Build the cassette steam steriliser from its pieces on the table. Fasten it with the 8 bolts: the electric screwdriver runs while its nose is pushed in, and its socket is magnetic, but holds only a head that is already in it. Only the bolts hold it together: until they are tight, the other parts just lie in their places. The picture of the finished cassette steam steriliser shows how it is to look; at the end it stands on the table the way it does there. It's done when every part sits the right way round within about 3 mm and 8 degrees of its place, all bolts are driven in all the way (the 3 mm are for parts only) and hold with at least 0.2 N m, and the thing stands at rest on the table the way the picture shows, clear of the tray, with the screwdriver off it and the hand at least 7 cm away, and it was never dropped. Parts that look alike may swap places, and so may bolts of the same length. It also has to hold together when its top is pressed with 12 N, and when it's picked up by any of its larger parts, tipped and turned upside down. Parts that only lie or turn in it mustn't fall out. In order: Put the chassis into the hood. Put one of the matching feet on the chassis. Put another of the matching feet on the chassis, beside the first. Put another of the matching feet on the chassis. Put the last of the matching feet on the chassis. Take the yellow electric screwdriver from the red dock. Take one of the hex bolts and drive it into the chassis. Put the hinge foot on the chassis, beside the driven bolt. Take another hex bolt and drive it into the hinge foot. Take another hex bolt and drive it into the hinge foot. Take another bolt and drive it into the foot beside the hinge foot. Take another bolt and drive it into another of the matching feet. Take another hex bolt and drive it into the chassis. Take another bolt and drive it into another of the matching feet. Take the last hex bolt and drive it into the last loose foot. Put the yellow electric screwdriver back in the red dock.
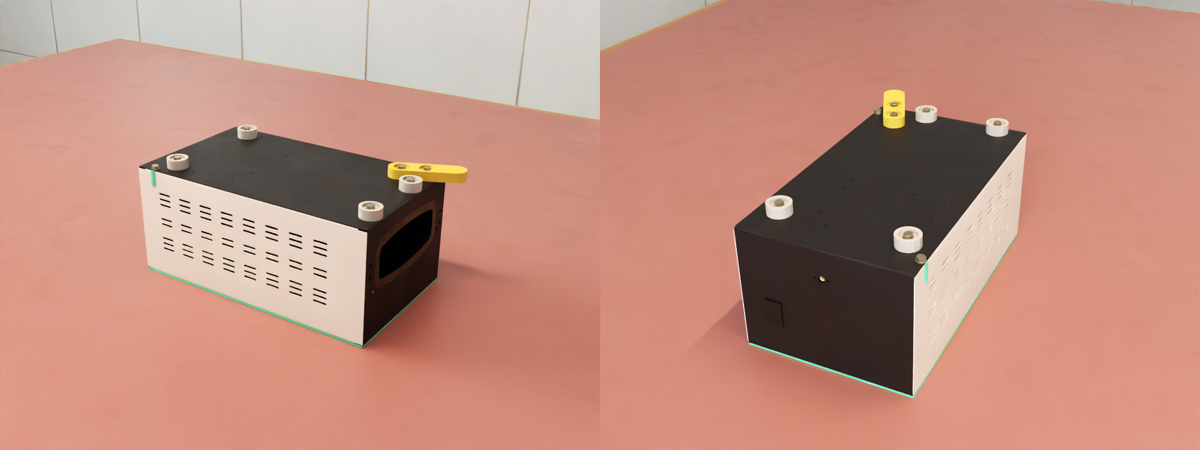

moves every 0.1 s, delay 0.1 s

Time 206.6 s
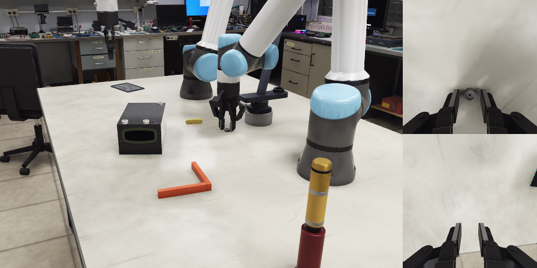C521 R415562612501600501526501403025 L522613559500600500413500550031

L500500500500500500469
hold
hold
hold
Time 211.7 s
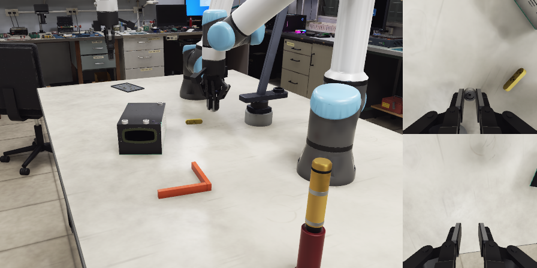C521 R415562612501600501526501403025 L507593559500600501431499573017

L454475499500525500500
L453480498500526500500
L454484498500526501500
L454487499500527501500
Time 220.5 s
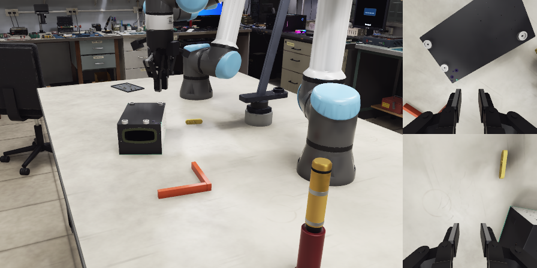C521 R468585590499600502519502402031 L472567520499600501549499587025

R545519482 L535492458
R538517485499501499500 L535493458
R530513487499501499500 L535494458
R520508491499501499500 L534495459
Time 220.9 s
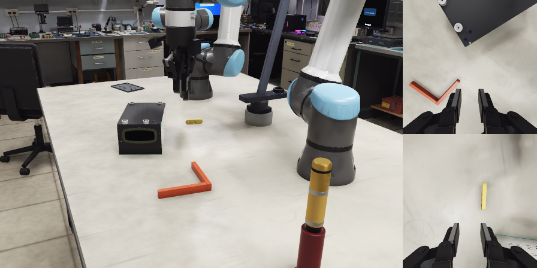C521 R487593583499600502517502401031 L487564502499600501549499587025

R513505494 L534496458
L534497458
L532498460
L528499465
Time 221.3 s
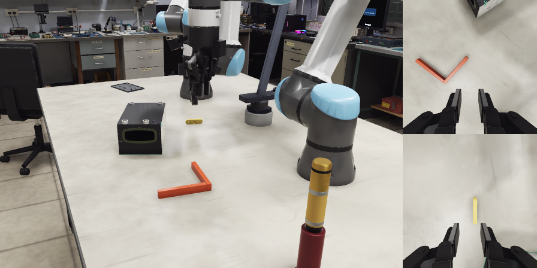C521 R493595580500600501516501401031 L502562485499600501549499587025

R500500500 L523500472
L516500481
L510500488
L505500494
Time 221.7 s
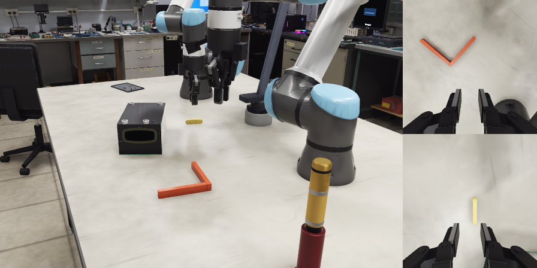C521 R493595580500600501516501401031 L512562473499600501549500587025

L501500498499500499500
hold
hold
hold
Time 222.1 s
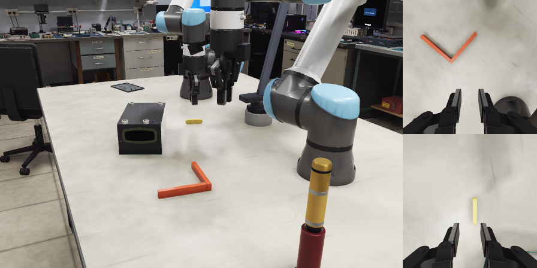C521 R493595580500600501516501401031 L513562471500600500549500587025

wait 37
R500500499500500499500
R499501499500500496500
R498503500501500492500
R497505500503500487500
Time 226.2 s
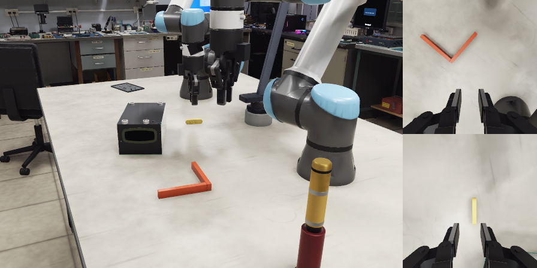C521 R493595580501600501516501401031 L513562471500600500549500587025

R496506499504500481500
R495507498504500476500
R494508498503501474500
R494509498503501475500
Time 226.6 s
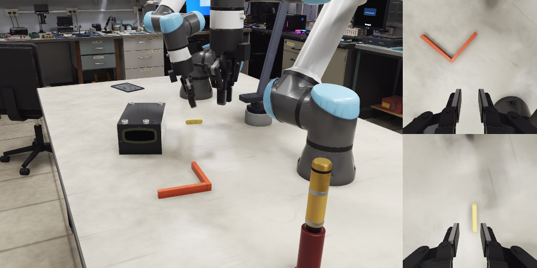C521 R492597580524597505516501401031 L513562471500600500549500587025

R495511498504500477500
R496513499503500482500
R497515500502500487500
R498515500501500493500
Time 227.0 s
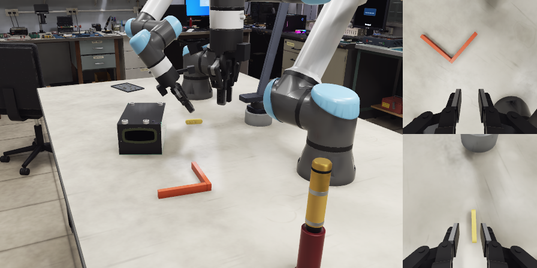C521 R489602579558581510516501401031 L513562471500600500549500587025

R499513500501500497500
R500509500
R500506500500500500500
hold
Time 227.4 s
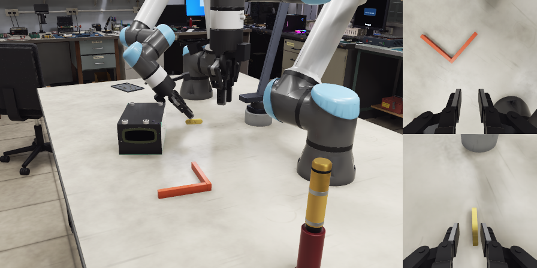C521 R489608579564576511516501401031 L513562471500600500549500587025

hold
hold
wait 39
R500499500
R500496500
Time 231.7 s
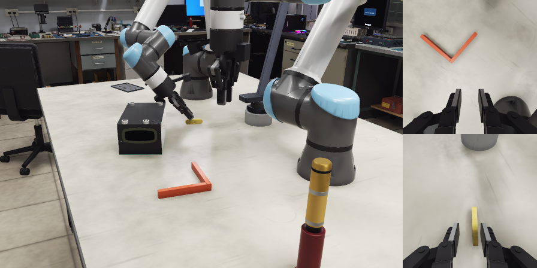C521 R489608579563577511516501401031 L513562471500600500549500587025

R500493500499500503500
R501491500499500506500
R503489500498500510500
R504488500498499514500
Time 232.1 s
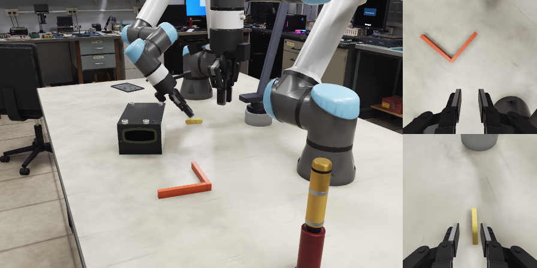C521 R489606579560579510516501401031 L513562471500600500549500587025

R504488499497499518500
R505488499496499521500
R506488500496499523500
R505488500496499523500
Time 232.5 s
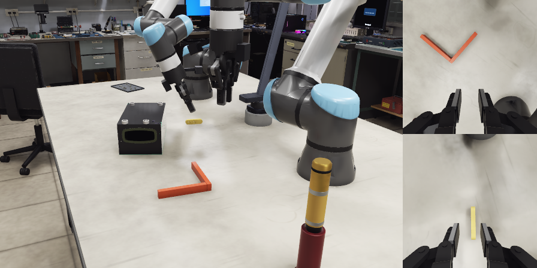C521 R491601579538592507517501401031 L513562471500600500549500587025

R504489500497499520500
R503491500497499517500
R503494500498499512500
R502496500498499508500
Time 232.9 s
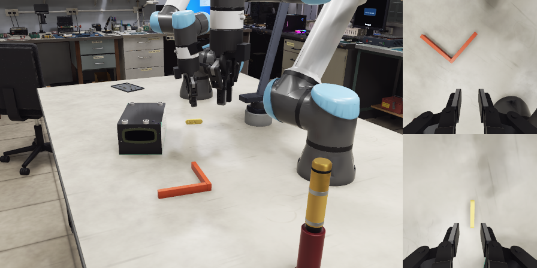C521 R492596579508600502519501402031 L513562471500600500549500587025

R501498500499500505500
hold
hold
hold
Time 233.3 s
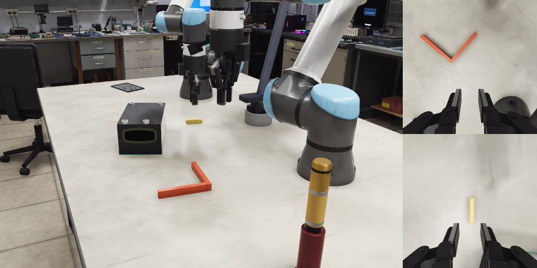C521 R493595579499600501519501402031 L513562471500600500549500587025

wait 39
R500501500500500498500
R499501500501500495500
R498503500502500491500
R497505500503500487500
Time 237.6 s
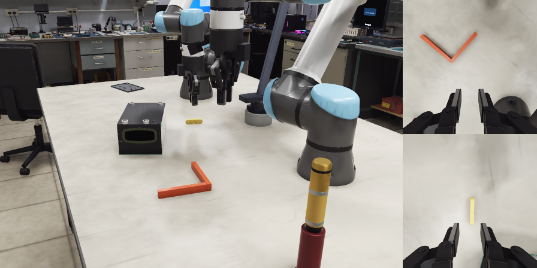C521 R493595579503600501519501402031 L513562471500600500549500587025

R496506500503501482500
R495507500504501476500
R494508500504501474500
R493509500504502475500
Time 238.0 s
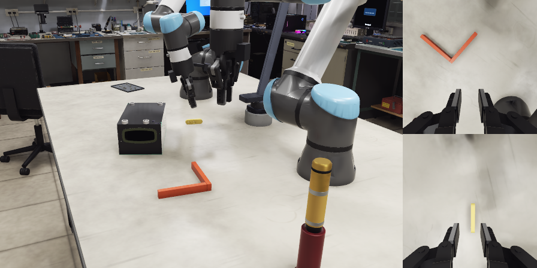C521 R492597579524597505518501402031 L513562471500600500549500587025

R494510500504502478500
R496513500503501482500
R497515499502500487500
R498515500502500493500
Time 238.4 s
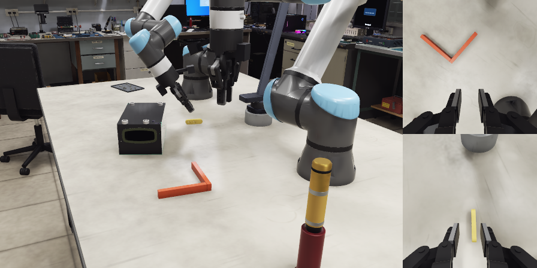C521 R489602579558581510516500401031 L513562471500600500549500587025

R499513500501500497500
R500510500
R501506500
hold
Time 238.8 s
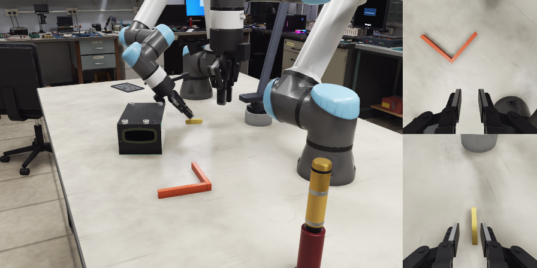C521 R489608579564576511516501401031 L513562471500600500549500587025

hold
R499500500
hold
hold
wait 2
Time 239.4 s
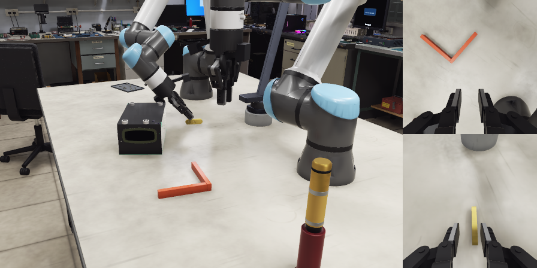C521 R489608579564576511516501401031 L513562471500600500549500587025

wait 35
R500498500
R501496500500500501500
R501493500499500504500
R502491500499499506500
R503489500498499510500
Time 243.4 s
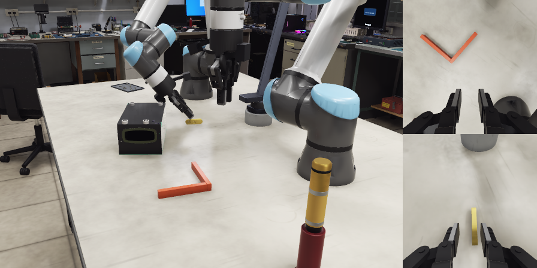C521 R489607579562578511516501401031 L513562471500600500549500587025

R504488500497498514500
R504488500496498519500
R505488500496498522500
R506488500496497522500
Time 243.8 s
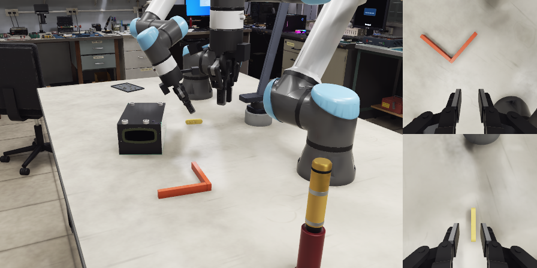C521 R490602579544589509519500402031 L513562471500600500549500587025

R506489500495497522500
R505491500496498520500
R504491500497498517500
R503493500498499512500
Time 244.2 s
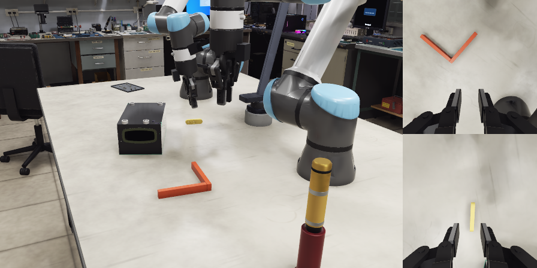C521 R492597579513599504522500403031 L513562471500600500549500587025

R502496500498499508500
hold
R500499500
R500500500500500500500
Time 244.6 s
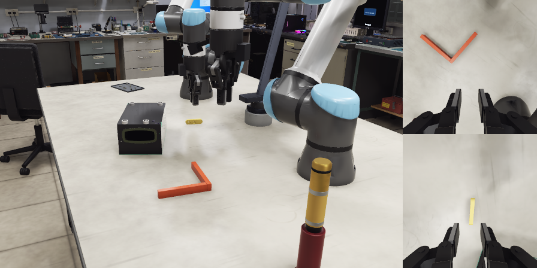C521 R493595579500600501524501403031 L513562471500600500549500587025

R500500500
hold
hold
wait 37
R499501500501500498500
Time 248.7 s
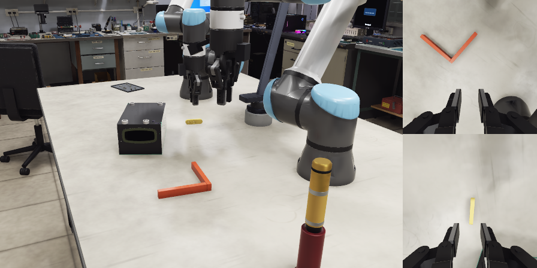C521 R493595579500600501524501403031 L513562471500600500549500587025

R499502500501501495500
R498503500502501491500
R497504500503501486500
R495506500504502480500
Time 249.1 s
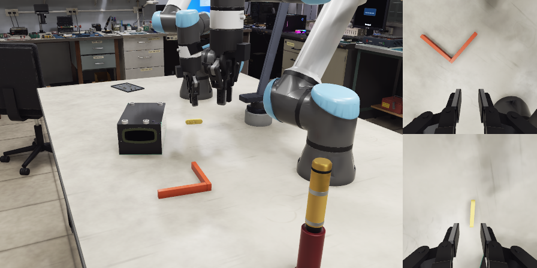C521 R493596579507600503523501403031 L513562471500600500549500587025

R494507500505503476500
R494508500505503475500
R494509500505503475500
R494512500504503478500
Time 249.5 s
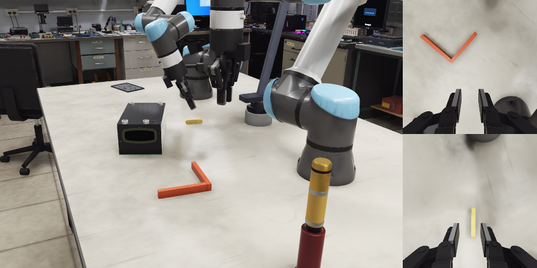C521 R490599579543590509519500402031 L513562471500600500549500587025

R495515500503502483500
R497516500503501489500
R499514500502501494500
R500512500
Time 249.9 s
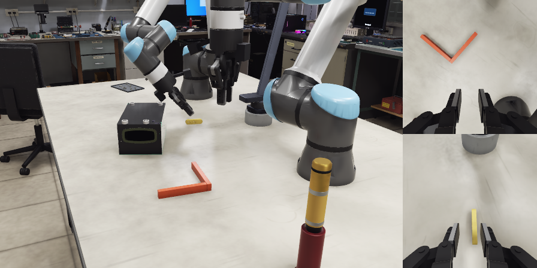C521 R489605579563577512517501401031 L513562471500600500549500587025

R500509500
R500505500
hold
hold
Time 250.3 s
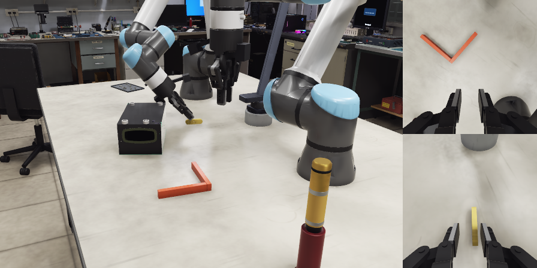C521 R489608579564576511516501401031 L513562471500600500549500587025

hold
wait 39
R500498500
R500495500500500501500
R501492500499499504500
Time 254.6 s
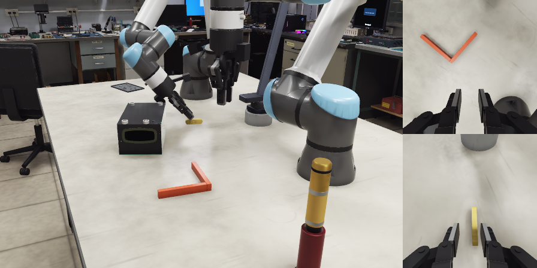C521 R489608579563577511516501401031 L513562471500600500549500587025

R502491500498499507500
R503489500498499511500
R504487500497499515500
R505487500496499519500
